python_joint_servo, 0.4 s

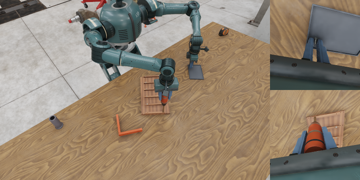R joints 107 20 -113 65 -69 81 -104, 578 -139 163, 1 0 -100, -58 -82 0, 36. L joints 79 63 -96 107 -100 76 91, 422 299 15, 1 0 -100, 70 -71 0, 10. Torso joints 316. Base. Camera 919 -545 851, -54 36 -76, 62 78 -7
right.servo_j([1.861, 0.349, -1.976, 1.138, -1.201, 1.419, -1.820])
right.gripper.move(0.036)
left.servo_j([1.372, 1.094, -1.675, 1.876, -1.750, 1.327, 1.585])
left.gripper.move(0.010)
torso.move(0.316)
base.move(0.000, 0.000, 0.000)

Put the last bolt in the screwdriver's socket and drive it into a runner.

right.servo_j([1.853, 0.346, -1.978, 1.133, -1.202, 1.415, -1.823])
right.gripper.move(0.000)
left.servo_j([1.369, 1.090, -1.676, 1.873, -1.744, 1.328, 1.585])
left.gripper.move(0.000)
